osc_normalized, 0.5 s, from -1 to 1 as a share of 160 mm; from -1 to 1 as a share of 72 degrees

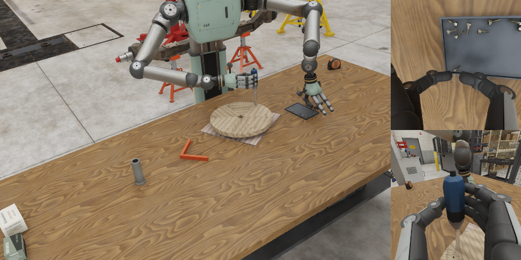R 475 69 963, 25 97 -2, 97 -25 3, 25, tips 0 -23 145, 23 20 147, 0 19 146, -23 19 146. L 604 336 786, 14 8 -99, -96 -22 -15, 10, tips 0 14 129, 23 -102 129, 0 -13 131, -23 -102 129. Base. Camera 2112 -591 1801, -83 17 -53, 27 96 -11

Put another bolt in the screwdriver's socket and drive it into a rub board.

[-0.003, 0.003, -0.015, -0.006, 0.000, 0.000, 0.84, 0.000, 0.000, 0.000, 0.000, 0.000, 0.000, 0.000, 0.000, 0.000, 0.000, 0.000, 0.000, 0.000, 0.000, 0.000, 0.000, 0.000, 0.000, 0.84, 0.000, 0.000, 0.000, 0.000, 0.000, 0.000, 0.000, 0.000, 0.000, 0.000, 0.000, 0.000, 0.000, 0.000, 0.000]
